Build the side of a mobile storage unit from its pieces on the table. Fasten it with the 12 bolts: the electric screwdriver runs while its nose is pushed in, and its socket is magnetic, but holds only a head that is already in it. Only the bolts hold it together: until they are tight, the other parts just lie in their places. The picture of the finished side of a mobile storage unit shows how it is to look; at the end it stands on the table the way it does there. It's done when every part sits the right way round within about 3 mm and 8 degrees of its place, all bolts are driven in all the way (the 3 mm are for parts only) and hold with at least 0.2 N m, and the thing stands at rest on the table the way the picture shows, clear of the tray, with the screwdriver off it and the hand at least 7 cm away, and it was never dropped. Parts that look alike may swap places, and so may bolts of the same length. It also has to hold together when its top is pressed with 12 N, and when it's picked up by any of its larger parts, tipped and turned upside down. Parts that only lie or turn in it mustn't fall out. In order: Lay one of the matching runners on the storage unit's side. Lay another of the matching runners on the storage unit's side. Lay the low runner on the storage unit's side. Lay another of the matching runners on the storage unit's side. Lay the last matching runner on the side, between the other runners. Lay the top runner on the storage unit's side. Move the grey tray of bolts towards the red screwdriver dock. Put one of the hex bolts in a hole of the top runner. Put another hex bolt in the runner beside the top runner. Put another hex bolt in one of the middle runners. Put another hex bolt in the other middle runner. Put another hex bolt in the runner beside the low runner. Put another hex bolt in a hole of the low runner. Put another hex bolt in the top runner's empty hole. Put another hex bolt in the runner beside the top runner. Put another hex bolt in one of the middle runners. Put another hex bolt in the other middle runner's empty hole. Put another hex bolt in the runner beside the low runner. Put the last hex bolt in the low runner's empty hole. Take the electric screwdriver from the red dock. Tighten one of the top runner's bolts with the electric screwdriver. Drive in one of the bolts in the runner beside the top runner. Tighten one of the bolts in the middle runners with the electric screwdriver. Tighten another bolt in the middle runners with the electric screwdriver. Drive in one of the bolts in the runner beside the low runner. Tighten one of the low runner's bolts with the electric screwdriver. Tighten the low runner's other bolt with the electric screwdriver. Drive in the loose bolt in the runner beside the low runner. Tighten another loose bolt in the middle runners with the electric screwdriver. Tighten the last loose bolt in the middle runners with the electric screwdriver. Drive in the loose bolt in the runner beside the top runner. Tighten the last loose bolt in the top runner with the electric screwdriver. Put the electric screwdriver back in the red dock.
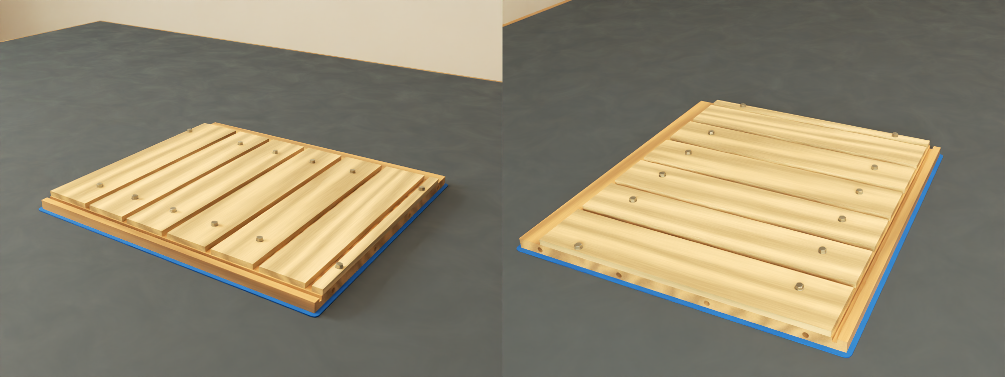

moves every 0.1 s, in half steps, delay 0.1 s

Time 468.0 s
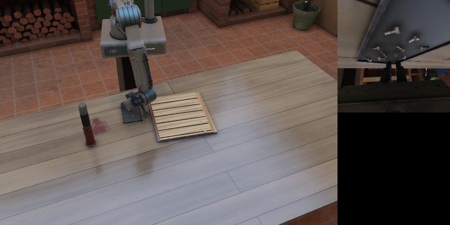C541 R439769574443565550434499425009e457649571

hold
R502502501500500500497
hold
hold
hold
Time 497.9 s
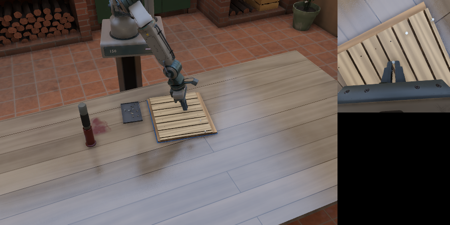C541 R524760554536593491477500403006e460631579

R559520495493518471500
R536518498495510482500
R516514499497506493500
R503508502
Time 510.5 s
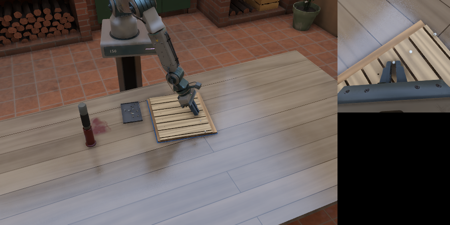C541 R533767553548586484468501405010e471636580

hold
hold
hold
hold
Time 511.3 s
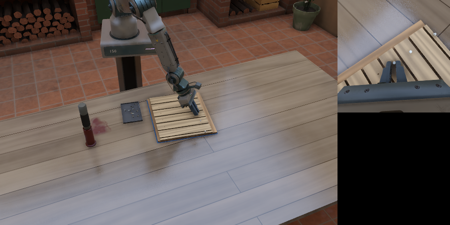C541 R533767553548586484468501405010e471636580

hold
hold
hold
hold
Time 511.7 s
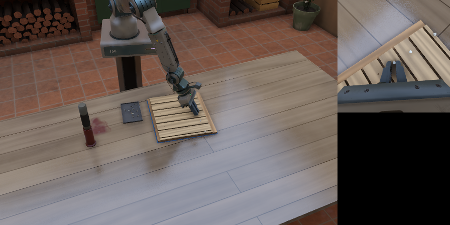C541 R533767553548586484468501405010e471636580

hold
hold
hold
hold
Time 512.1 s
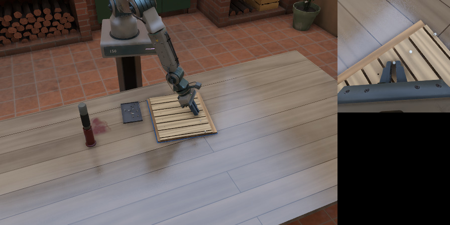C541 R533767553548586484468501405010e471636580

hold
hold
hold
hold
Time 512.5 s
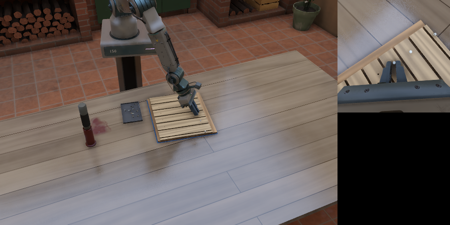C541 R533767553548586484468501405010e471636580

hold
hold
hold
hold
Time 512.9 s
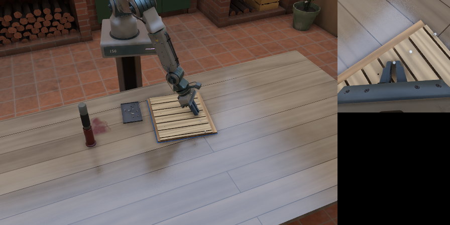C541 R533767553548586484468501405010e471636580

hold
hold
hold
hold
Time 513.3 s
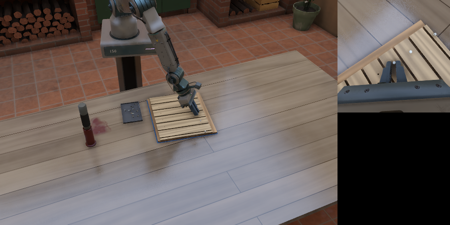C541 R533767553548586484468501405010e471636580

hold
hold
hold
hold
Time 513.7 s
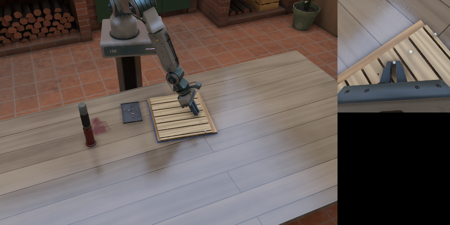C541 R533767553548586484468501405010e471636580

hold
hold
hold
hold
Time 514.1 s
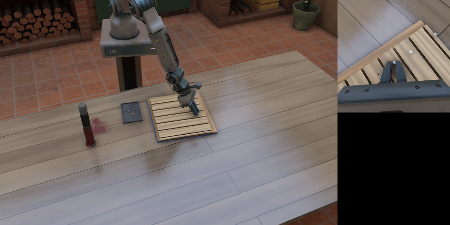C541 R533767553548586484468501405010e471636580

hold
hold
hold
hold
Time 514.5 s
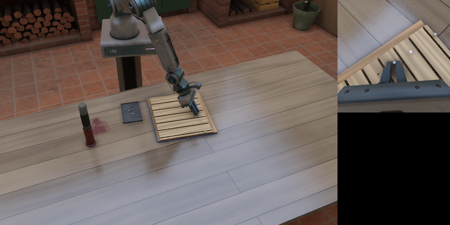C541 R533767553548586484468501405010e471636580

hold
hold
hold
hold
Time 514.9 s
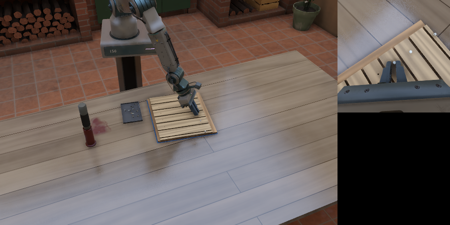C541 R533767553548586484468501405010e471636580

hold
hold
hold
hold
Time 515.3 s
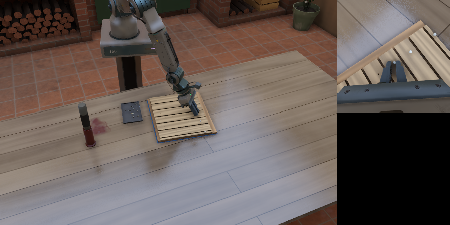C541 R533767553548586484468501405010e471636580

hold
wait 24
R497496500
R488488499501502506500
R472478498504508512500
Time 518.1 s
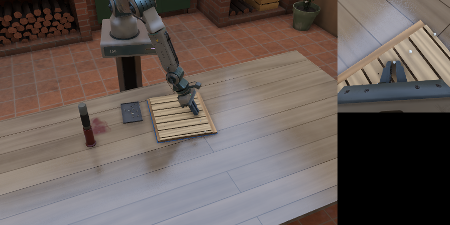C541 R532766553547587484467500405010e471635581

R451474497508514523500
R427478496515520535500
R409482490520526541500
R400488486524530543500
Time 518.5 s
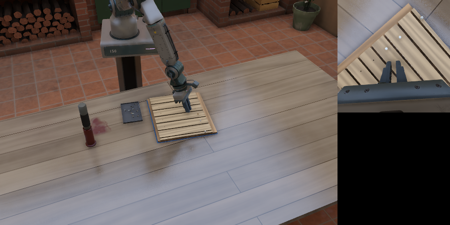C541 R517761552524596488454501411010e468627583

R394492484525530544500
R392492483529530542500
R391494485532530542500
R395498490535530541500
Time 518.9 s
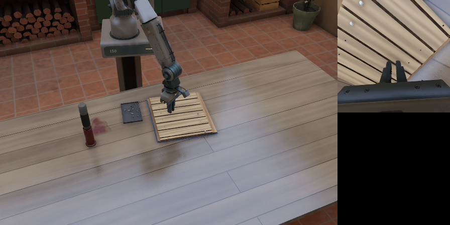C541 R494759549492599507435500424010e463629580

R400500493537530538500
R404502494538530536500
R404508494540530533500
R407514496540530530500e470592462
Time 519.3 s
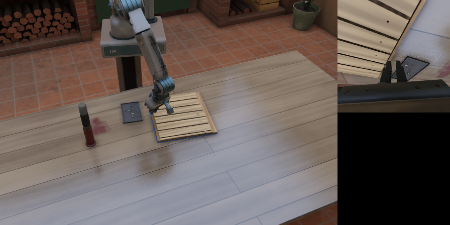C541 R473759548472588539420500441010e459642574

R413522498539528527500
R425528499538526522500
R444526500529520515500
R464518499518510510500
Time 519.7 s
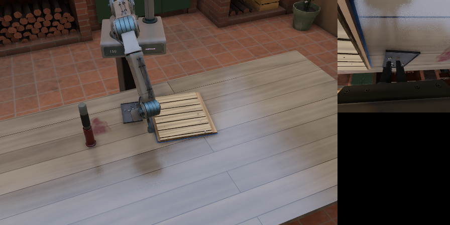C541 R457764547469569566410500457010e453664568

R484510499508504506500
hold
hold
hold
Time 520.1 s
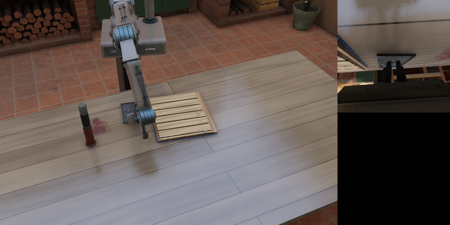C541 R455766547468565569409499459010e453668567

hold
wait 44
R499500502
R498500506
R496502509
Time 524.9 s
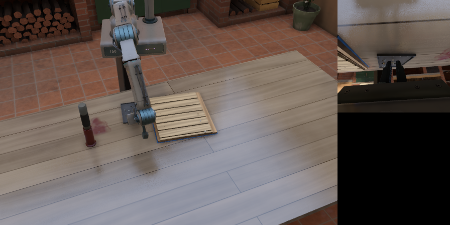C541 R455766548468565569409499459010e453668567

R495502511
R494504515
R493506517
R494506515
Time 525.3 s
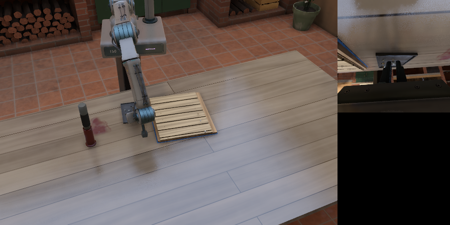C541 R453767551468566568409499459010e452665567

R495504511
R497504508
R498506503
hold
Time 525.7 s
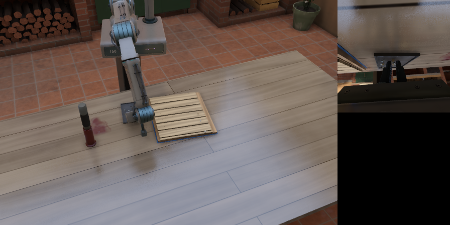C541 R453768553468566569409499459010e451665567

R500504500
R499504502
R498504503
R498504503
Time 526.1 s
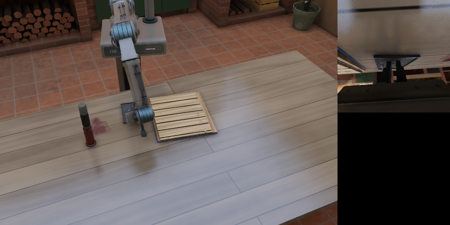C541 R452769553468566569409499459010e451665567

hold
R500502503
R500502503500500500496
R500502500
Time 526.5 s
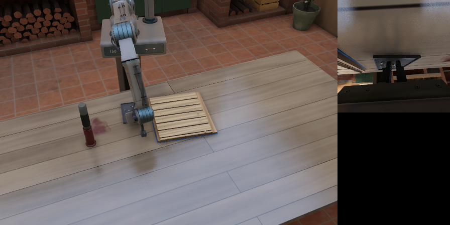C541 R452769553468565569409499459006e451665567

R500502500500500500497
hold
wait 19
R500500500
R503496500
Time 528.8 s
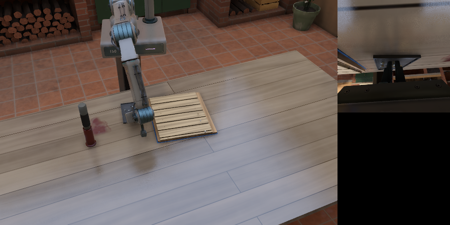C541 R452769553468565569409499459006e451666567

R513484502495502497500
R525470506487504494500
R546462508477506491500
R570460512468508487500
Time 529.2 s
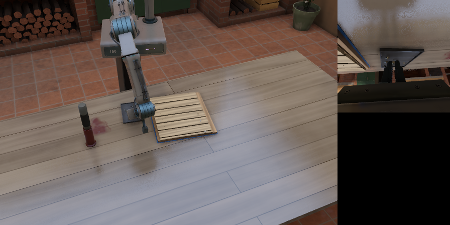C541 R458764554473573563408499461006e452654569

R588466517460510484500
R595476518455512484500
R598486517452514481500
R602494515449514482500
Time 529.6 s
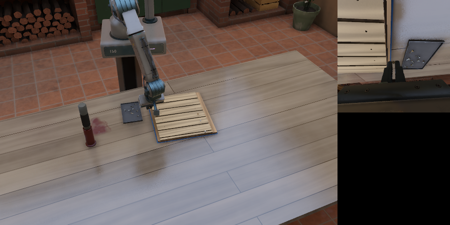C541 R478758558487592537405499470006e457633577

R605500514450514485500
R607504514449514486500
R601504512449512489500
R590504511454510490500
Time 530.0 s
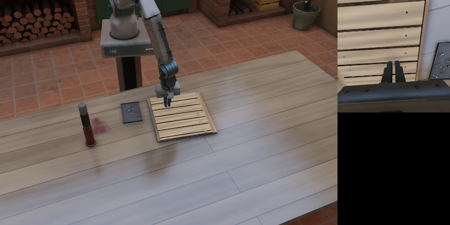C541 R501759561499600501402499480006e475622590

R581504513458510490500
R576504514459510493500
R573502514460510494500
R571504513462510495500
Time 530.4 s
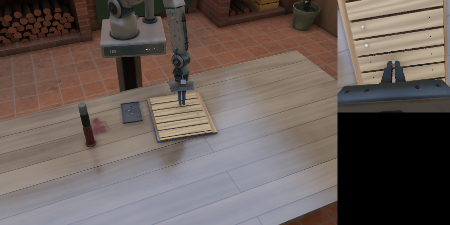C541 R518760565504596471401500487006e502623613

R568512508463510496500
R557516506468506497500
R538516502478504500500
R517514500490502500500
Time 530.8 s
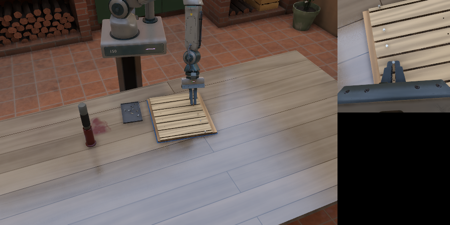C541 R530763566504587451400501493006e521635638

R506510499
R500506500
hold
hold
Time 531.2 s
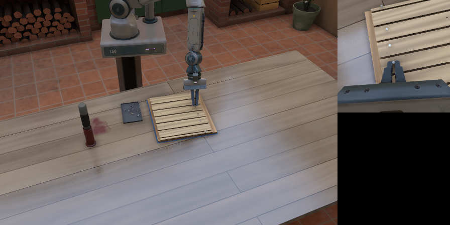C541 R530764566504586450400500493006e523637639

R500500500
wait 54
R500502500
R500504500
R500504503
R500504503
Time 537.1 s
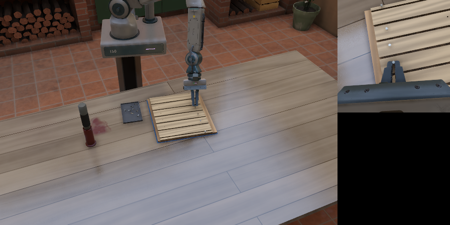C541 R531765566504586450400500493006e523638640

hold
R500504500
R501504498
R500504497
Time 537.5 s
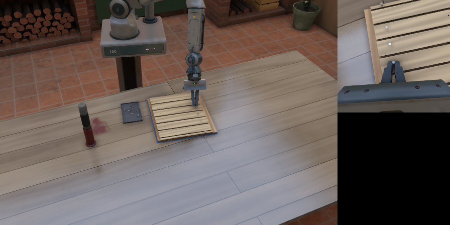C541 R531766567504586450400500493006e523638640

R498504499
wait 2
R500504500
hold
R500506500500500500500
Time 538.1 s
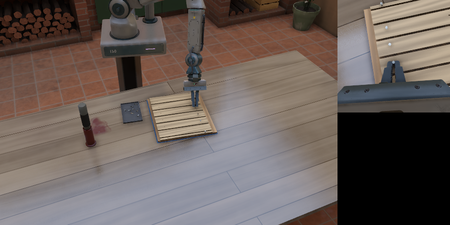C541 R531766566504586449400500493006e524639640

hold
R499506502
hold
hold
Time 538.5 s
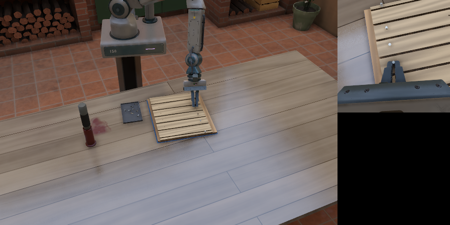C541 R531766566504586449400501493006e524639640

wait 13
R497504500
R497502500
R497500500
hold
R499500502
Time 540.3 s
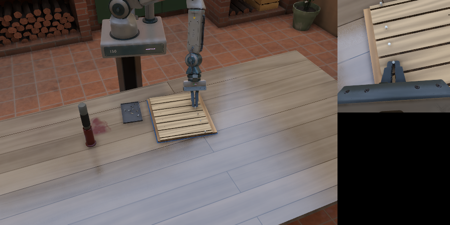C541 R530766566504586449400500493006e524639640

hold
hold
R499502502
hold
R500504503
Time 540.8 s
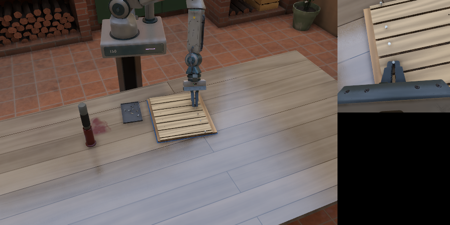C541 R530766567504586449400500493006e524639640

hold
hold
hold
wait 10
R499502502500500500504
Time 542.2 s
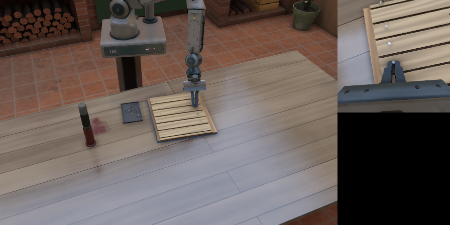C541 R530767567504586449400500493006e524640640

hold
hold
R500502500
hold
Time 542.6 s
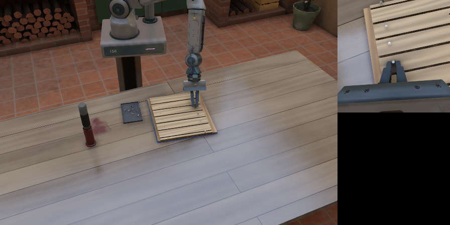C541 R531767567504586449400500493010e524640640

hold
hold
hold
hold
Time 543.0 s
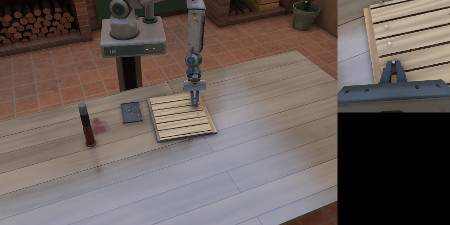C541 R531767567504586449400500493010e524640640

hold
hold
hold
hold
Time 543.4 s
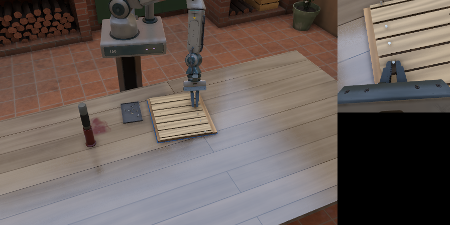C541 R531767567504586449400500493010e524640640

hold
hold
hold
hold
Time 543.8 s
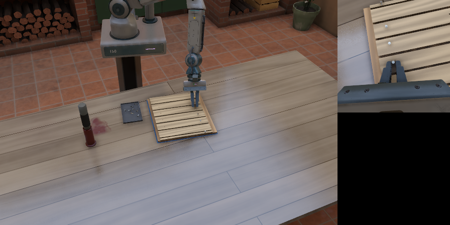C541 R531767567504586449400500493010e524640640

hold
hold
hold
hold
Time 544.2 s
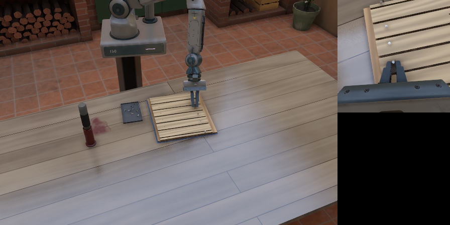C541 R531767567504586449400500493010e524640640

hold
hold
hold
hold
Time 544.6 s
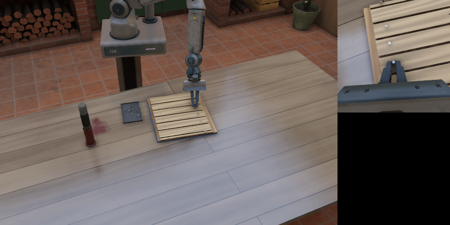C541 R531767567504586449400500493010e524640640

hold
hold
hold
hold
